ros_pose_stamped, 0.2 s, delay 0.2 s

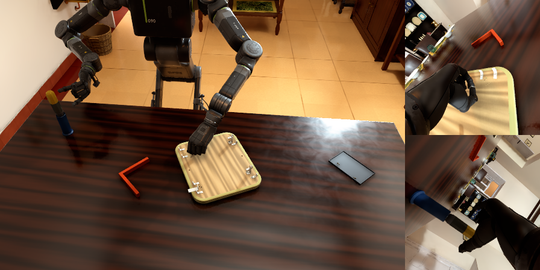R 469 -336 170, 76 -64 -10, 63 77 -9, 71, tips 16 -12 123, 15 106 124, 6 43 74, -10 40 66, -21 39 60. L 620 227 42, 10 -8 -99, -83 55 -13, 0, tips 17 -39 106, 20 -52 108, 7 -44 66, -10 -42 59, -21 -41 54. Base. Camera 1467 351 943, -73 -8 -68, -11 99 -1
right_pose: {position: {x: 0.4689, y: -0.3364, z: 0.1703}, orientation: {x: 0.220, y: 0.708, z: -0.257, w: 0.620}}
right_gripper: {position: 0.0713}
right_thumb: {thumb_x: 0.0156, thumb_y: -0.0118, thumb_z: 0.1228}
right_index: {index_x: 0.0154, index_y: 0.1057, index_z: 0.1237}
right_middle: {middle_x: 0.0057, middle_y: 0.0432, middle_z: 0.0740}
right_ring: {ring_x: -0.0100, ring_y: 0.0398, ring_z: 0.0662}
right_little: {little_x: -0.0214, little_y: 0.0393, little_z: 0.0596}
left_pose: {position: {x: 0.6199, y: 0.2275, z: 0.0420}, orientation: {x: -0.472, y: 0.879, z: -0.061, w: 0.026}}
left_gripper: {position: 0.0000}
left_thumb: {thumb_x: 0.0174, thumb_y: -0.0391, thumb_z: 0.1060}
left_index: {index_x: 0.0196, index_y: -0.0517, index_z: 0.1078}
left_middle: {middle_x: 0.0068, middle_y: -0.0439, middle_z: 0.0662}
left_ring: {ring_x: -0.0098, ring_y: -0.0419, ring_z: 0.0591}
left_little: {little_x: -0.0214, little_y: -0.0406, little_z: 0.0537}
base: {forward: 0.0000, left: 0.0000, turn_left: 0.000}

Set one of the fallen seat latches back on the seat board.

right_pose: {position: {x: 0.4689, y: -0.3363, z: 0.1703}, orientation: {x: 0.219, y: 0.709, z: -0.258, w: 0.619}}
right_gripper: {position: 0.0717}
right_thumb: {thumb_x: 0.0156, thumb_y: -0.0119, thumb_z: 0.1227}
right_index: {index_x: 0.0157, index_y: 0.1057, index_z: 0.1235}
right_middle: {middle_x: 0.0057, middle_y: 0.0432, middle_z: 0.0739}
right_ring: {ring_x: -0.0099, ring_y: 0.0397, ring_z: 0.0667}
right_little: {little_x: -0.0210, little_y: 0.0392, little_z: 0.0592}
left_pose: {position: {x: 0.6238, y: 0.2524, z: 0.0323}, orientation: {x: -0.473, y: 0.879, z: -0.061, w: 0.026}}
left_thumb: {thumb_x: 0.0176, thumb_y: -0.0418, thumb_z: 0.1050}
left_index: {index_x: 0.0200, index_y: -0.0488, index_z: 0.1061}
left_middle: {middle_x: 0.0068, middle_y: -0.0439, middle_z: 0.0661}
left_ring: {ring_x: -0.0099, ring_y: -0.0414, ring_z: 0.0592}
left_little: {little_x: -0.0204, little_y: -0.0403, little_z: 0.0542}
base: {forward: 0.0001, left: 0.0000, turn_left: 0.000}
